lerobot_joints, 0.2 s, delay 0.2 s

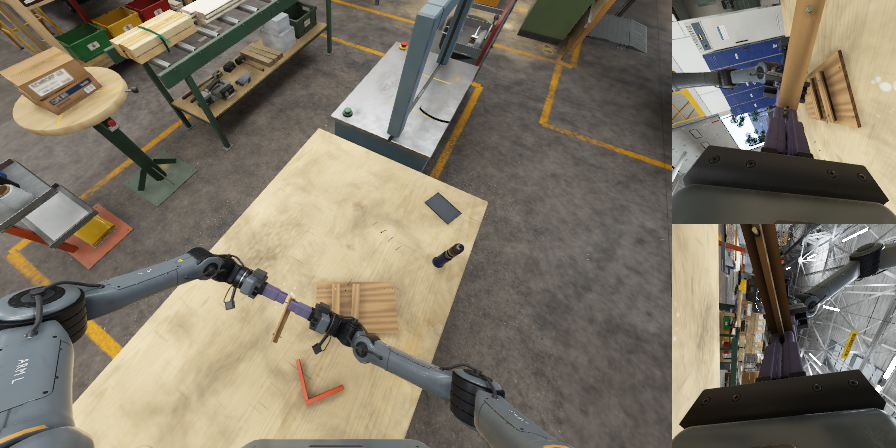R joints 8 15 -76 69 17 46 87, 301 140 167, 37 89 26, -46 -7 89, 5. L joints 59 50 -111 82 -30 61 79, 323 171 184, -38 -88 -27, 45 7 -89, 6. Torso joints 577. Base. Head 0 64. Camera 222 0 929, 44 0 -90, 0 -100 0
{"right_j1.pos": 7.8, "right_j2.pos": 14.6, "right_j3.pos": -76.0, "right_j4.pos": 68.7, "right_j5.pos": 16.7, "right_j6.pos": 46.0, "right_j7.pos": 87.2, "right_grip.pos": 6, "left_j1.pos": 58.9, "left_j2.pos": 50.1, "left_j3.pos": -111.2, "left_j4.pos": 81.5, "left_j5.pos": -30.1, "left_j6.pos": 60.7, "left_j7.pos": 79.5, "left_grip.pos": 7, "t1.pos": 577.2, "forward.pos": 0.0, "left.pos": 0.0, "turn_left.pos": 0.0, "pan.pos": 0.1, "tilt.pos": 64.1}

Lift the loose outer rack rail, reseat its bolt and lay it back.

{"right_j1.pos": 7.6, "right_j2.pos": 14.9, "right_j3.pos": -75.8, "right_j4.pos": 68.6, "right_j5.pos": 16.8, "right_j6.pos": 46.4, "right_j7.pos": 87.4, "right_grip.pos": 0, "left_j1.pos": 59.4, "left_j2.pos": 50.2, "left_j3.pos": -111.7, "left_j4.pos": 81.2, "left_j5.pos": -30.4, "left_j6.pos": 61.1, "left_j7.pos": 79.1, "left_grip.pos": 23, "t1.pos": 577.2, "forward.pos": 0.1, "left.pos": 0.1, "turn_left.pos": 0.0, "pan.pos": 0.2, "tilt.pos": 64.1}
